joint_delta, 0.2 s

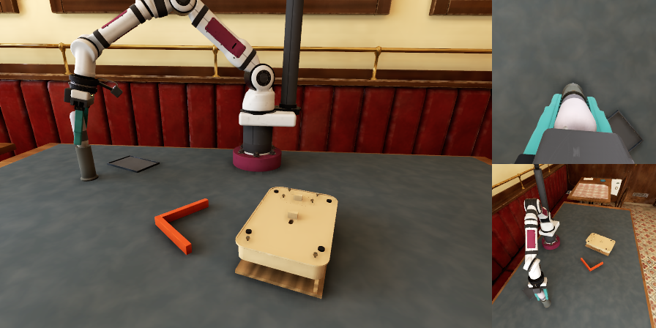R joints 70 43 80 -13 50 -13, 184 -504 125, 8 -23 -97, -94 -34 0, 33. Camera 898 12 334, -93 -5 -35, -6 100 1

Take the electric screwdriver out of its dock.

R500487492495525492467
